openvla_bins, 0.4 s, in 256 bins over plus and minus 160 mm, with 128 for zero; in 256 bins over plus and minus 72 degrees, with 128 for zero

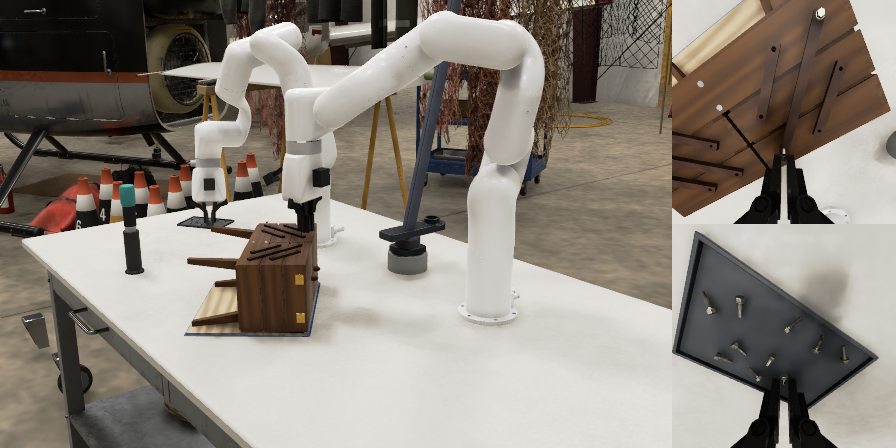R -383 -20 2295, 2 100 6, 98 -3 20, 8. L -66 -8 1643, 2 96 27, 57 -23 79, 5. Camera 635, -2 -96 -27

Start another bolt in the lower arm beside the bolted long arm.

128 128 128 128 128 128 26 128 128 129 128 128 128 1
